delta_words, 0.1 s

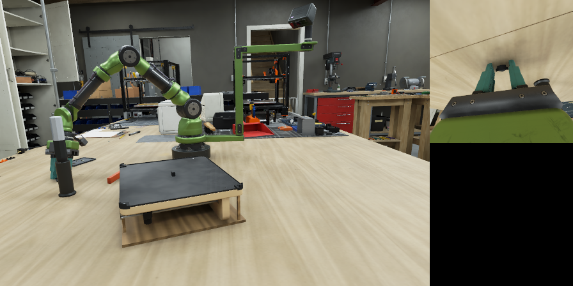R -550 285 888, -5 94 -34, 99 0 -14, 33. Camera 301, -1 20 98, 100 3 0

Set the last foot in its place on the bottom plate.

R close 3
